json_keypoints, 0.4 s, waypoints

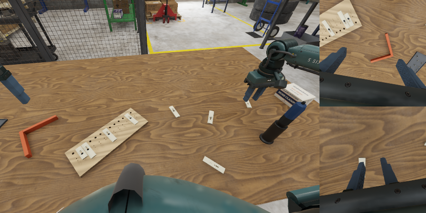R 480 -472 75, -1 1 -100, 0 100 1, 34. L 420 339 244, 0 0 -100, 0 100 0, 110. Base. Camera 109 -13 482, 68 -12 -72, -17 -99 0
{"right": {"points": [480.9, -473.5, 195.4, 480.0, -499.6, 75.1, 480.2, -445.2, 75.6]}, "left": {"points": [420.1, 339.1, 363.7, 420.0, 404.0, 243.6, 420.1, 274.0, 243.7]}, "base": [0.0, 0.0, 0.000]}

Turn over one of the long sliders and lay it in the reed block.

{"right": {"points": [518.6, -511.3, 172.4, 511.2, -536.9, 52.3, 526.4, -484.7, 52.5]}, "left": {"points": [420.3, 339.4, 363.4, 420.2, 404.3, 243.4, 420.3, 274.3, 243.5]}, "base": [-0.2, -0.1, 0.000]}
